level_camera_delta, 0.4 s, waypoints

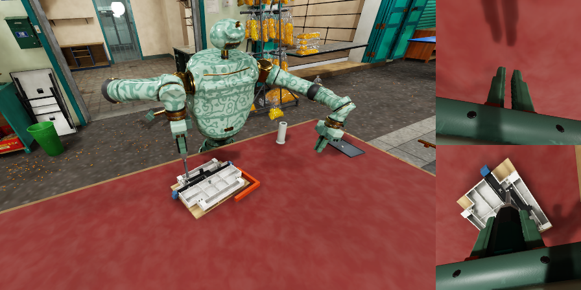R -147 396 591, 1 100 1, -25 -1 97, 33. L 441 543 753, -27 96 -4, 24 3 -97, 10. Base. Camera 598, -3 55 83, 100 5 0

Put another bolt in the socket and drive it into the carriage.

R500510500499500500467 L552503527486565489500 B500500500
